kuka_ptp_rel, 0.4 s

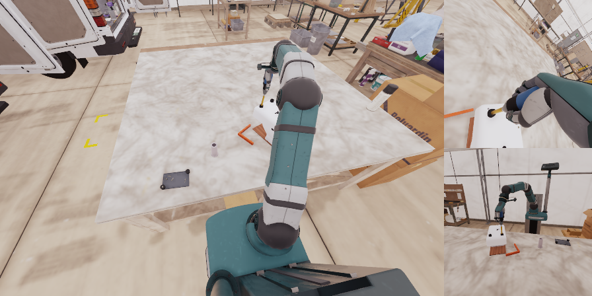R joints 19 40 59 48 -5, 726 -214 325, -9 -2 -100, 96 -26 -8, 28, tips 16 26 124, 24 70 125, 7 69 125. Torso joints 605. Base. Camera 13 161 788, 59 -10 -80, -17 -99 0

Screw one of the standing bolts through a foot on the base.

PTP_REL {A1 0.03, A2 -1.04, A3 1.75, A4 -0.72, A5 -0.02}
GRIP(13.3)
